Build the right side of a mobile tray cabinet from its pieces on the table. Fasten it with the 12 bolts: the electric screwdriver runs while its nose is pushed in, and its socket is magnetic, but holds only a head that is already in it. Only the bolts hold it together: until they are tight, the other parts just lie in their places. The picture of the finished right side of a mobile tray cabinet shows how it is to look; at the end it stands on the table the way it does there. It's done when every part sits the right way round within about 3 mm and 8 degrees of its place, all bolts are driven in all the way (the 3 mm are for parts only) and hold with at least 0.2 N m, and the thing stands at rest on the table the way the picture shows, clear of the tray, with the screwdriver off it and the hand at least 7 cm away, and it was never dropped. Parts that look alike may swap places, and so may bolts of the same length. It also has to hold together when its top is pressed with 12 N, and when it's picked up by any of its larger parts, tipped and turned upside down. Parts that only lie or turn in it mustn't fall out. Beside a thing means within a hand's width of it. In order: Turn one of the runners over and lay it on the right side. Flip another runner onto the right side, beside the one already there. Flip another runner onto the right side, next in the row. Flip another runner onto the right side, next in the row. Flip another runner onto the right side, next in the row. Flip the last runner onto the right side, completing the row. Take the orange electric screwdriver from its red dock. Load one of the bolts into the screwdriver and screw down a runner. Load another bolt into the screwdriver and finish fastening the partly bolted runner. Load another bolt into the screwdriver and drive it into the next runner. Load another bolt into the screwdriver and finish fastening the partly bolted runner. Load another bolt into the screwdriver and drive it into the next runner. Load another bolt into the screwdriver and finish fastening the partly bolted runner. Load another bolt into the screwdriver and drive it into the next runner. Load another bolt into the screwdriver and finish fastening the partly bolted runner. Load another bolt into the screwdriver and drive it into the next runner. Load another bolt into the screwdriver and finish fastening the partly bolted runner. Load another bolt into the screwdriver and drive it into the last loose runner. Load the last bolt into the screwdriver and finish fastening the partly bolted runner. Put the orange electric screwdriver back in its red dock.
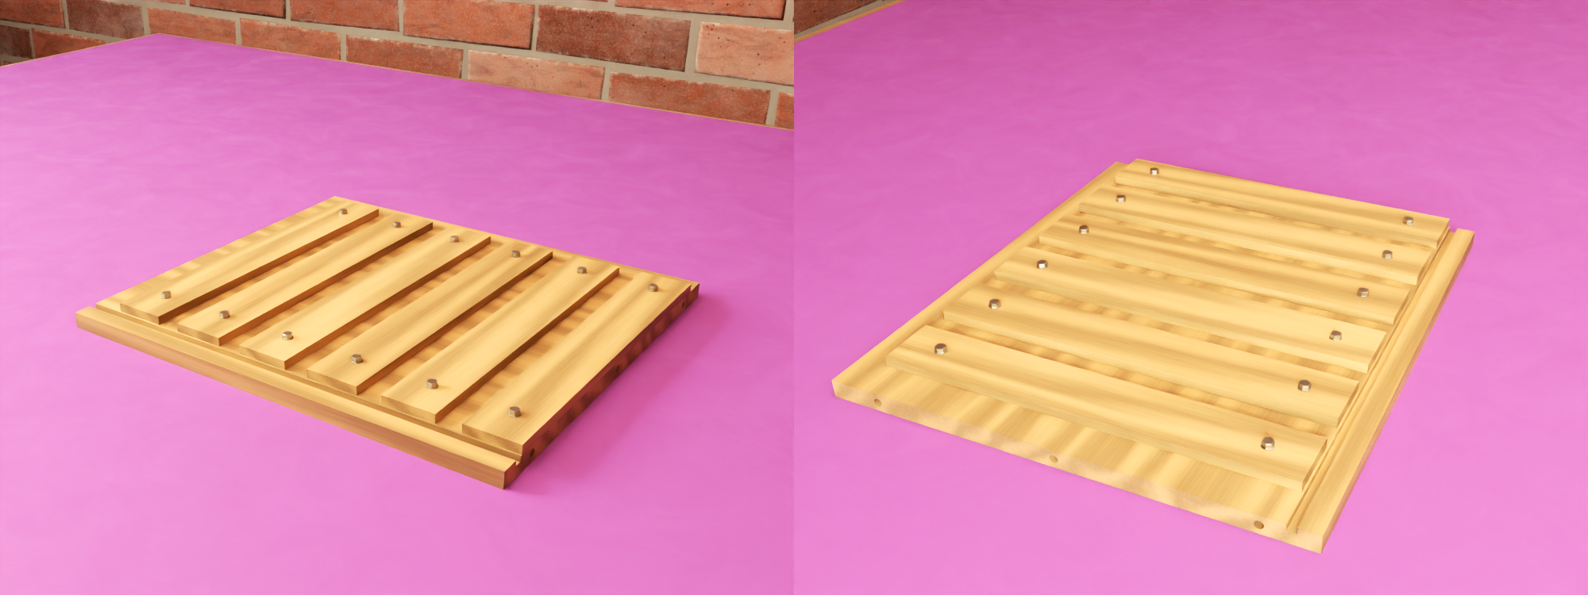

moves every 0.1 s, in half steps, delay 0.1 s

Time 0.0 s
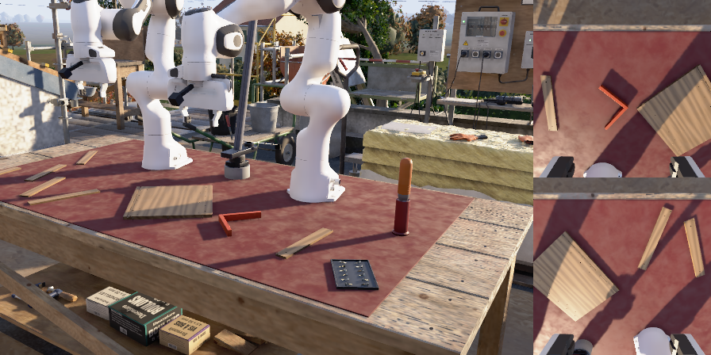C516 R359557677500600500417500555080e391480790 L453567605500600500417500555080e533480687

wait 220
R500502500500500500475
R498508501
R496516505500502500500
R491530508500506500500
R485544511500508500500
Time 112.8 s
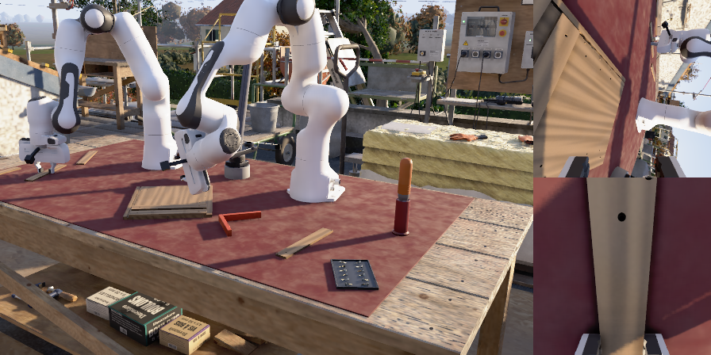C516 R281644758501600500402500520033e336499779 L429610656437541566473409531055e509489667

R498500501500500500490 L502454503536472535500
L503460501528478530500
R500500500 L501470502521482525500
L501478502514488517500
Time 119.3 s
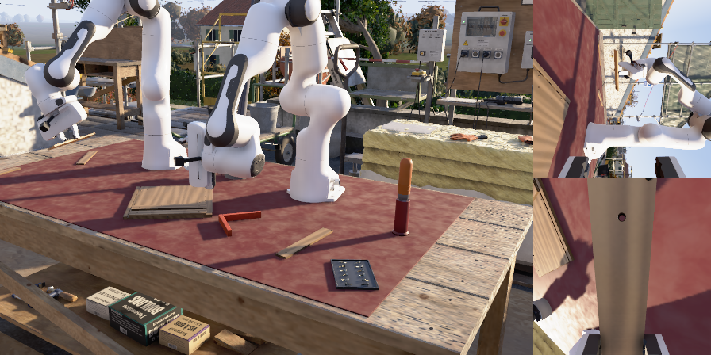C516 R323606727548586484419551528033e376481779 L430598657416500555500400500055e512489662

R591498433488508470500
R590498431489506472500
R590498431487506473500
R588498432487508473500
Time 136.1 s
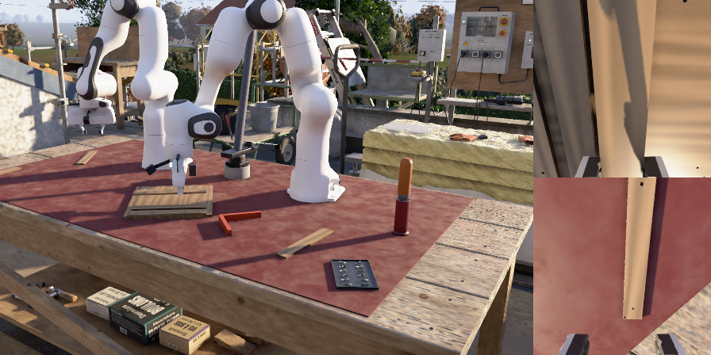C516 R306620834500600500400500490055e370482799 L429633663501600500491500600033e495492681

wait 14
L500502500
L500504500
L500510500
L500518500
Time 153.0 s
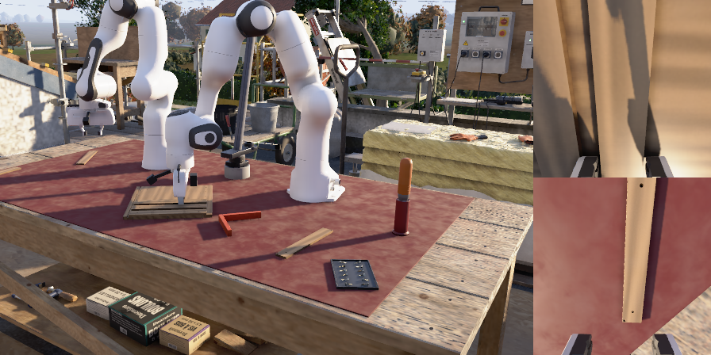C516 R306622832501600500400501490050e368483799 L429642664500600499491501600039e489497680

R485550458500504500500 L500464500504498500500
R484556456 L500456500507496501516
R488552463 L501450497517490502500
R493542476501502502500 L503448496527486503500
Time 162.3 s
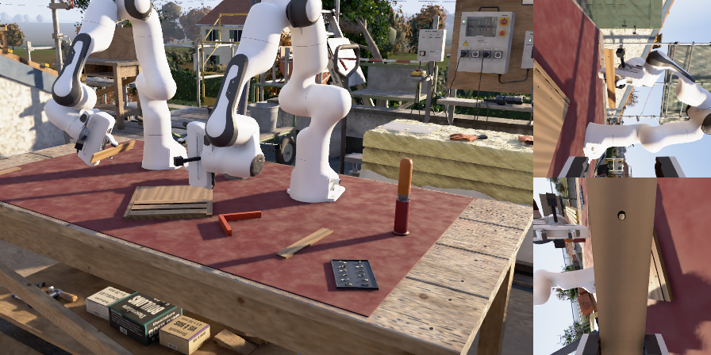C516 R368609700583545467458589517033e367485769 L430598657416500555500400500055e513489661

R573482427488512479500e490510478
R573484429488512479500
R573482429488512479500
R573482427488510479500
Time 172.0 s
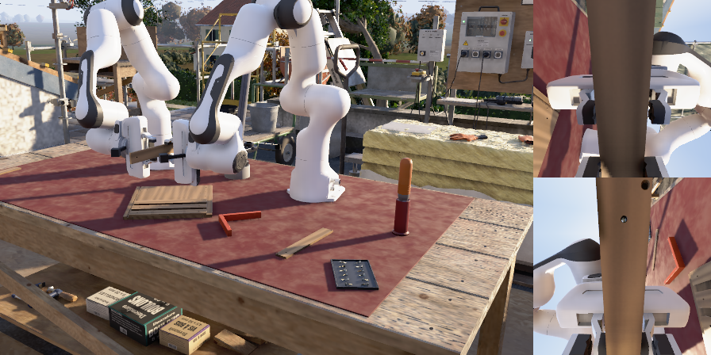C516 R410598660583500444500600500050e361495750 L418598665417501555500400501033e508490663

R450502533505498504505 L521516497486514483500
R438504537507498508500 L519520501480518477500
R428508543507498512500 L516528507474522471500
R423510548509498516500 L512534514466526464500
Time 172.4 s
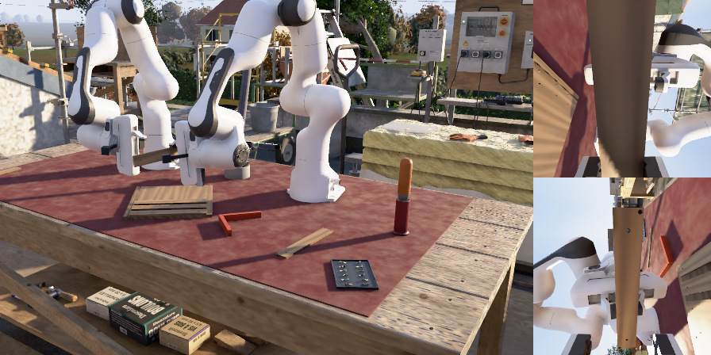C516 R399598667583504445497600503055e361492755 L423601664423516562488401511033e510488666

R418512550513498518500 L508538518461530462500
R416514554514498522500 L507538521456532463500
R412514556515498523500 L506538522454532464500
R409514558515498523500 L505540520451532466500
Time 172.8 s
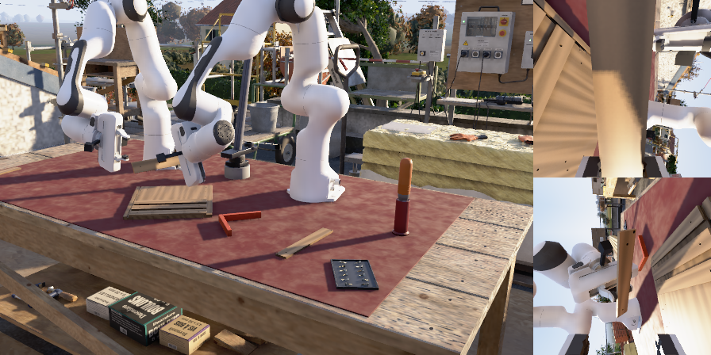C516 R382601678582520447484598511055e364488762 L425609667445551567469414540033e511487672

R408516556514496522500 L505540520448532469500
R408516556513496523500 L504538519449532474500
R407516555514496524500 L505538518446532478500
R407514555515498523500 L505540518443532479500
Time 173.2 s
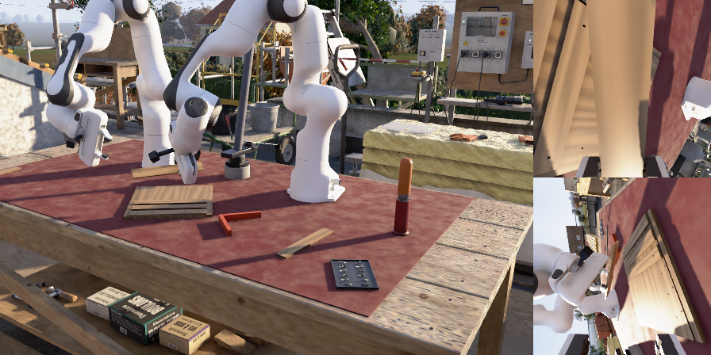C516 R363604690578538451468593520055e365486768 L426617671475582552466442574033e508487677

R407514555515498523500 L504538519445530483500
R407514555515498523500 L503538517452528488500
R407514555515496523500 L503538514461524492500
R407514555514496524500 L502536512468520495500
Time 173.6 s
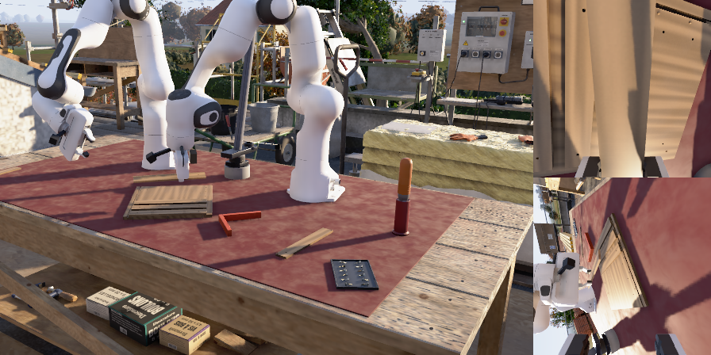C516 R343607702571556457453583529055e365485772 L427625674495598520480480596033e503488680

R407516555514498524500 L503532510475514496500
R407516555515498523500 L503526505485510497500
R408516556515498523500 L504520503493506499500
R408516556514498524500 L501514502
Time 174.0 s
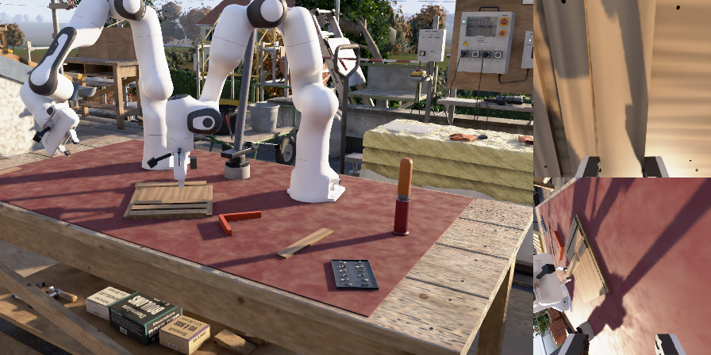C516 R324610714561571464439571536055e362486774 L428632676500600502490498600033e497491683

R406514557514498524500 L500510500
R405514556514498524500
R407514555514498524500
R408514556514498524500e471510509
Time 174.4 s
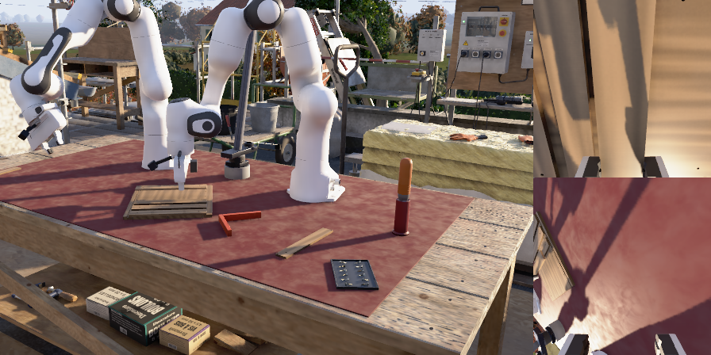C516 R304613726548583472428556541055e358487776 L428634676500600501491499600033e495492683

R408512556514498524500
R408514556514498524500
R407514555514498524500
R408514556514500524500
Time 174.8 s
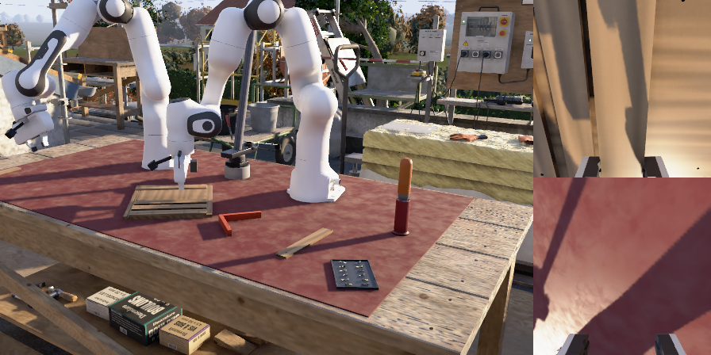C516 R285615738534592482419538544055e352489777 L428634676500600501491499600033e495492683

R406512557514500524500
R405512556514498524500
R409514554513498523500
R416512550513498523500
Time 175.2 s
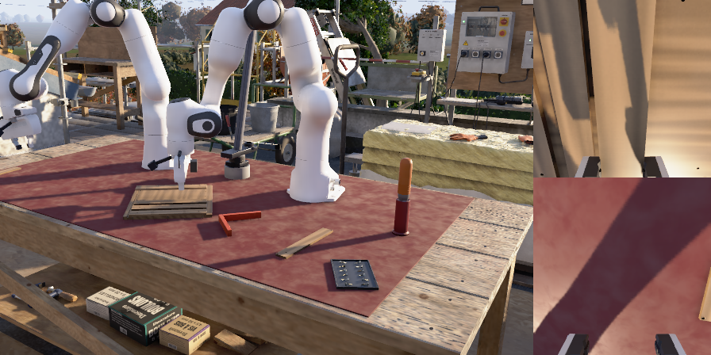C516 R265618750518598491414520546055e345493778 L428634676500600501491499600033e495492683

R428510543509498520500
R441506533507498517500
R456506527507500512500
R470504517505500509500
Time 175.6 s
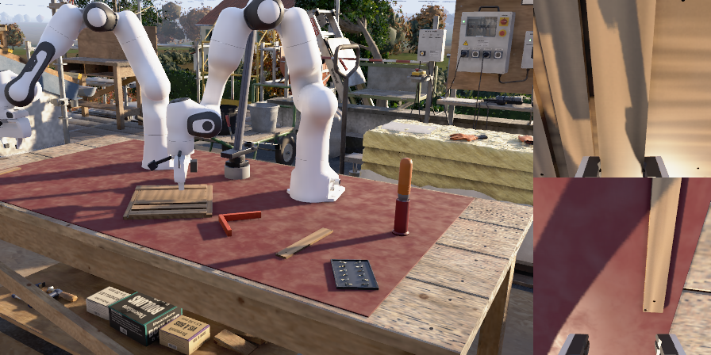C516 R250620759505600498411505546055e339497777 L428634676500600501491499600033e495492683

R484504509503500505500
hold
hold
hold
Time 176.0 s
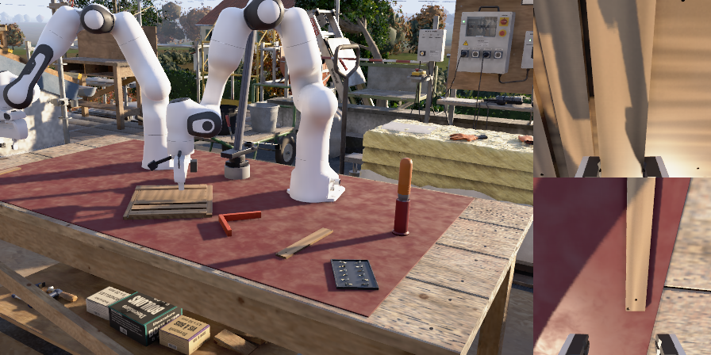C516 R246621762501600500411501546055e337498777 L428634676500600501491499600033e495492683

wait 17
L500502500
L500504500
L500510500
L500516500
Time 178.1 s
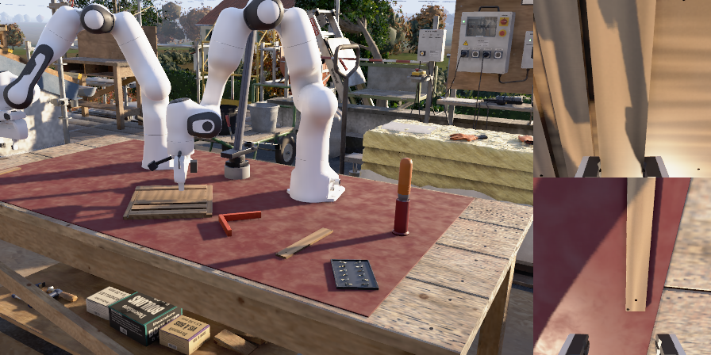C516 R246621762501600500411500546055e337498777 L428634676500600501491499600033e495492683

L502522499
L500524500
L500526500
L500522500
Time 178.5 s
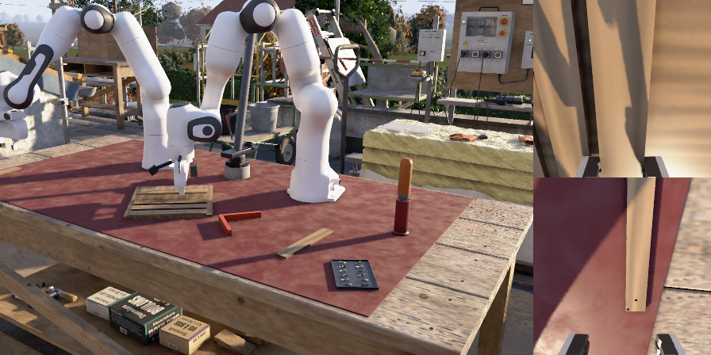C516 R246621762501600500411500546055e337498777 L428638676500600501491499600033e491495682

L500516500497498499500
L500510500
L500506500500500500500
L502504499
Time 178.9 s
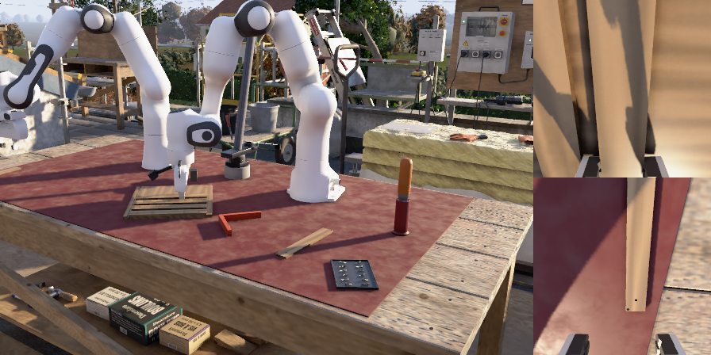C516 R246621762501600500411500546055e337498777 L428642676500600499491501600033e488497683

L500504500
hold
hold
hold
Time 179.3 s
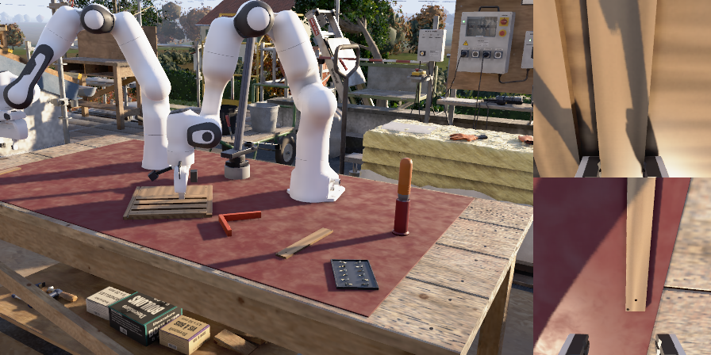C516 R246621762501600500411500546055e337498777 L428642676500600500491500600033e488497682

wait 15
L502502499500500500514
L502502499500500500506
hold
hold
hold
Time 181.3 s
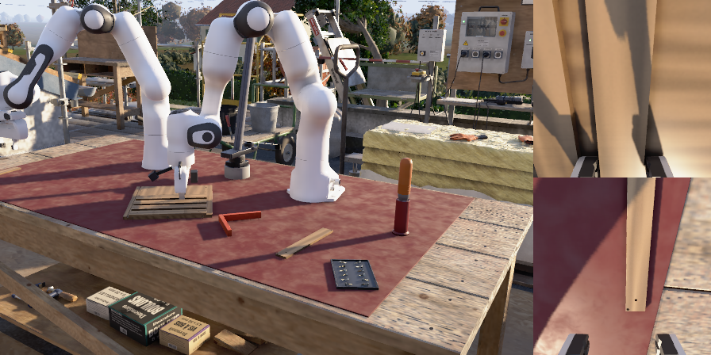C516 R246621762501600500411500546055e337498777 L428643676500600500491500600039e488497682

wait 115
R500500500500500500495
R496504497 L500496500
R491508491 L500492500
R483520482 L500486500
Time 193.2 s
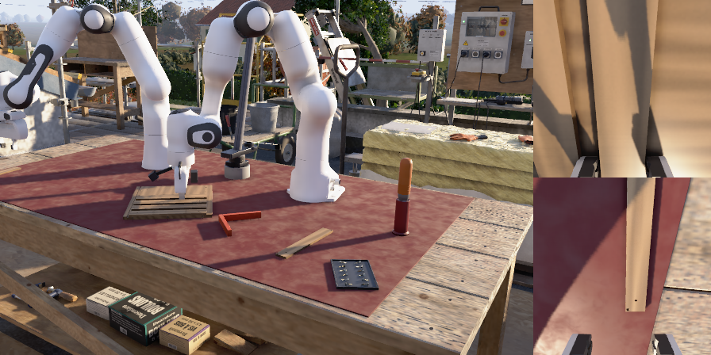C516 R246621761500600500411500546050e337499777 L428642676500600500491500600039e488497682

R471530473 L500478500
R463542466 L499468498502498499500
R457546460 L499458498504498500516
R462550462 L500452496513494502500
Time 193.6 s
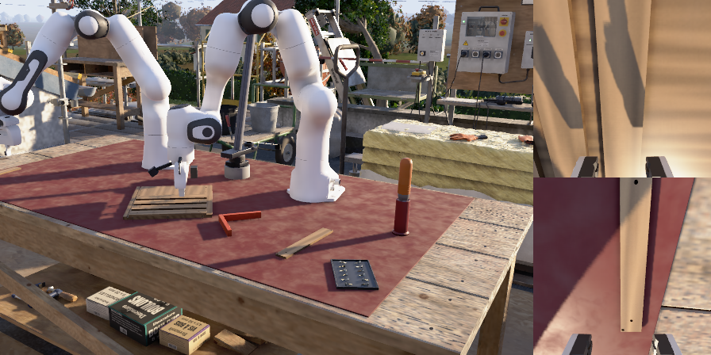C516 R240627756501600500411501546050e331505774 L428638676500600500490500600039e492494683

R469548469 L502448492521488504500
R480544481 L504450486533480506500
R491538491 L503452485542476509500
R496534497 L504456482548472512500
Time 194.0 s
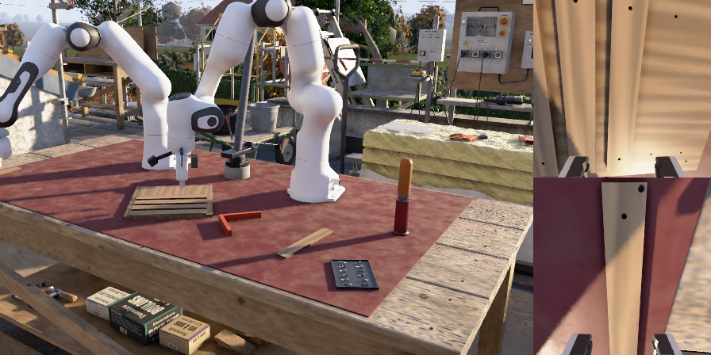C516 R233637750501600501411501546050e323515770 L428627674496599515482485597055e502489680

R500530500 L503458480554468515500
R500522500 L502460478557466521500
R501514502498500501460 L499460478558466525500
R498506501499500503460 L498458476555468529500
